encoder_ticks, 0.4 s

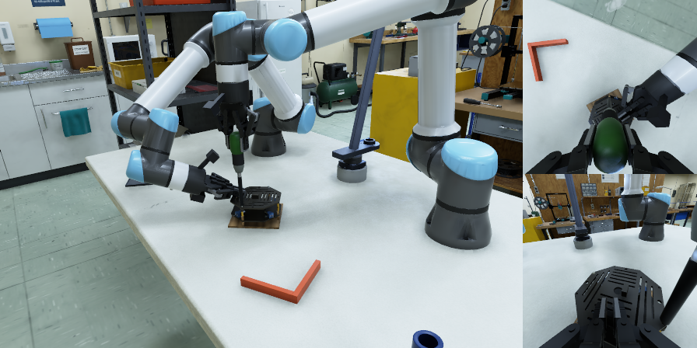R joints 18 44 77 60 56 21, 452 -6 841, -86 30 -41, 35 94 -5, 8. L joints 27 7 97 105 90 48, 472 55 1008, 1 -1 -100, 36 -93 1, 36. Camera 917 860 1295, -50 -78 -38, -83 55 -5
2257,2547,2929,2735,2682,2282,8,2358,2127,3157,3243,3069,2598,36

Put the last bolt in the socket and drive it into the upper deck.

2257,2547,2933,2744,2684,2286,9,2358,2129,3163,3251,3069,2598,26
